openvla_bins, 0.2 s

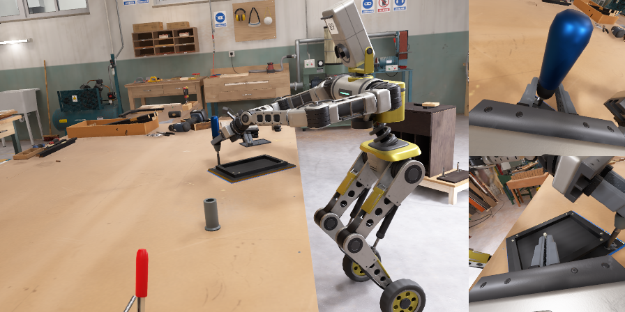R 68 -56 1828, 16 57 -80, -99 8 -13, 2. L -76 -65 1782, -67 42 62, 56 -26 78, 34. Base. Camera 521, -8 -96 -26

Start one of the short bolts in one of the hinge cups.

130 133 97 104 133 121 9 128 128 128 128 128 128 57 128 128 128
